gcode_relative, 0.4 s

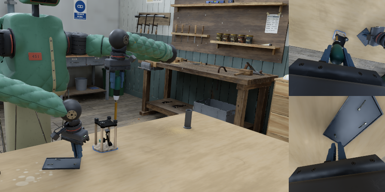R 679 -62 803, -7 20 -98, -94 -35 0, 8. L 637 153 1071, -1 -1 -100, 0 -100 1, 34. Camera 1699 -584 1344, -74 63 -24, 64 77 5

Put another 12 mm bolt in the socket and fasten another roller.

T1 G91 G1 X0.0 Y0.0 Z0.0 A0.0 B0.0 C0.0 S9.1
T2 G91 G1 X0.5 Y-0.4 Z-4.0 A0.0 B0.0 C0.0 S24.1
